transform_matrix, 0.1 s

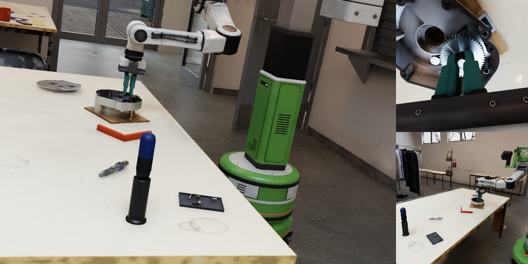R 683 299 99, 2 -1 -100, -100 9 -2, 11. Base. Camera 1095 2284 553, -33 -91 -27, -94 29 17
matrix: -0.093 -0.995 0.021 0.683 -0.996 0.093 -0.009 0.299 0.007 -0.021 -1.000 0.099; gripper: 0.011
base: 0.000 0.000 0.000

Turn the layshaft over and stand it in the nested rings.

matrix: -0.093 -0.995 0.021 0.683 -0.996 0.093 -0.009 0.299 0.007 -0.022 -1.000 0.098; gripper: 0.000
